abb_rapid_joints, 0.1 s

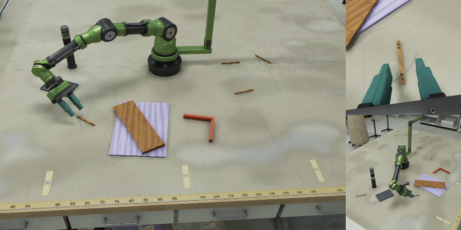R joints 57 68 -16 49 16 115 11, 363 -394 49, 45 59 -67, 80 -60 0, 40. Camera 1506 -97 1079, -73 7 -68, 8 100 2
MoveAbsJ [56.7,68.3,-15.6,49.1,16.4,115.4,10.6], vmax, fine, tool0;
g_MoveTo 39.6;

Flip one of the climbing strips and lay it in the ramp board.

MoveAbsJ [56.9,68.5,-15.4,49.7,16.7,114.9,10.2], vmax, fine, tool0;
g_MoveTo 19.6;
